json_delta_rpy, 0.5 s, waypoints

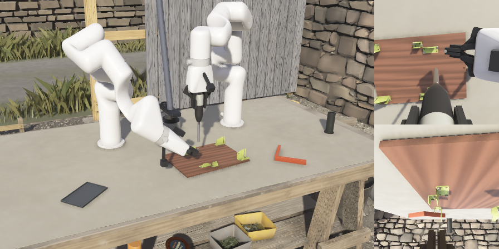R 470 -108 92, 0 82 -58, -100 1 0, 1. L 428 -60 279, 0 0 -100, 0 -100 0, 34. Camera 1772 -747 765, -84 40 -36, 43 91 1

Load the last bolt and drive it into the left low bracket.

{"right": {"position": {"x": -1.5, "y": 5.7, "z": 1.2}, "rotation": {"roll": -0.4, "pitch": 0.0, "yaw": -0.4}, "grip": 0.00}, "left": {"position": {"x": 0.1, "y": 0.2, "z": 1.0}, "grip": 0.22}}
